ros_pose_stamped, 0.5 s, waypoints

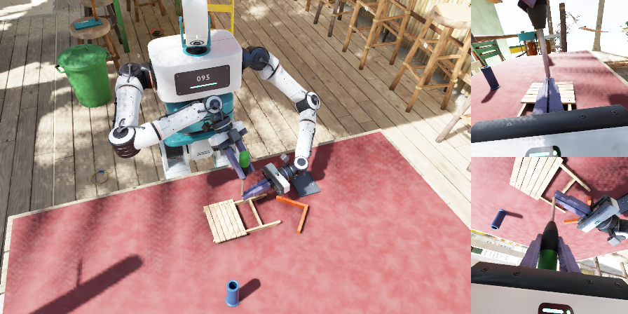R 462 61 257, 58 28 -77, -45 90 0, 35. L 448 64 103, 19 -97 -14, -98 -19 0, 1. Base. Camera 1231 -249 1186, -66 23 -72, 32 95 1
right_pose: {position: {x: 0.4618, y: 0.0605, z: 0.2565}, orientation: {x: -0.216, y: 0.915, z: 0.077, w: 0.333}}
right_gripper: {position: 0.0350}
left_pose: {position: {x: 0.4483, y: 0.0643, z: 0.1026}, orientation: {x: 0.584, y: -0.478, z: 0.506, w: 0.418}}
left_gripper: {position: 0.0012}
base: {forward: 0.0000, left: 0.0000, turn_left: 0.000}

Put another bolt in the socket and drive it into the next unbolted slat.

right_pose: {position: {x: 0.4591, y: 0.0641, z: 0.2579}, orientation: {x: -0.361, y: 0.868, z: 0.133, w: 0.315}}
right_gripper: {position: 0.0000}
left_pose: {position: {x: 0.4506, y: 0.0647, z: 0.1020}, orientation: {x: 0.521, y: -0.545, z: 0.453, w: 0.475}}
left_gripper: {position: 0.0000}
base: {forward: -0.0002, left: 0.0000, turn_left: 0.000}
